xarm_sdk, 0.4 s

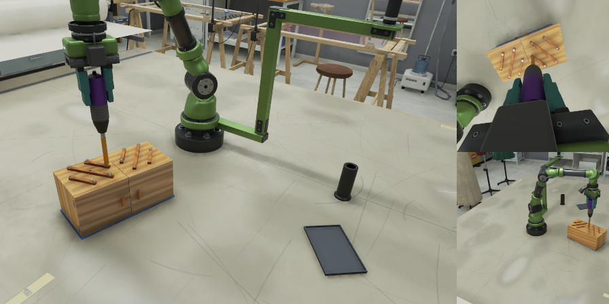R 418 22 1058, 1 2 -100, 90 -43 0, 37. Camera 879 607 1348, -75 -42 -51, -52 85 6
arm.set_servo_cartesian([418.1, 22.4, 1057.6, 180.0, -1.3, 64.7])
arm.set_gripper_position(333)

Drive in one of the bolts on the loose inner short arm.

arm.set_servo_cartesian([419.0, 22.0, 1053.6, 180.0, -1.3, 64.7])
arm.set_gripper_position(243)
